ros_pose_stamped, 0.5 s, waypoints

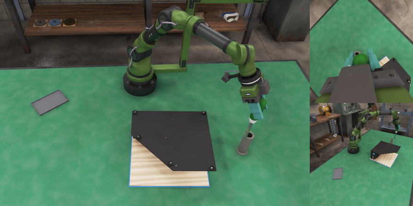R 459 384 305, 28 42 -86, 83 -55 0, 40. Camera 1041 -29 1005, -67 7 -74, 8 100 3
pose: {position: {x: 0.4593, y: 0.3843, z: 0.3046}, orientation: {x: -0.851, y: -0.456, z: -0.229, w: 0.123}}
gripper: {position: 0.0404}

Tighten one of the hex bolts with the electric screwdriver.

pose: {position: {x: 0.5486, y: 0.2726, z: 0.3175}, orientation: {x: -0.930, y: -0.260, z: -0.249, w: 0.071}}
gripper: {position: 0.0304}
